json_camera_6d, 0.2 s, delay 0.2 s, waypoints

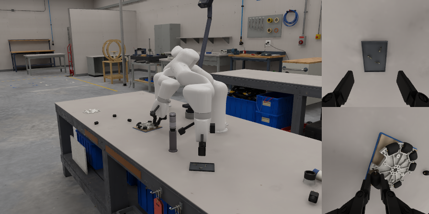R -27 91 1855, -26 88 40, -84 -41 36, 20. L 187 190 1281, 3 97 25, 16 -25 95, 88. Camera 1344, -2 -97 -24
{"right": {"position": [-0.027, 0.091, 1.855], "rotation": [-0.482, 0.246, -0.841, -0.838, -0.409, 0.361], "gripper": 0.020}, "left": {"position": [0.187, 0.190, 1.281], "rotation": [-0.986, -0.013, 0.165, 0.163, -0.248, 0.955], "gripper": 0.088}}

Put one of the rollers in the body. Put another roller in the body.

{"right": {"position": [-0.026, 0.097, 1.855], "rotation": [-0.482, 0.246, -0.841, -0.838, -0.409, 0.361], "gripper": 0.000}, "left": {"position": [0.188, 0.190, 1.281], "rotation": [-0.985, -0.015, 0.170, 0.168, -0.250, 0.954], "gripper": 0.088}}
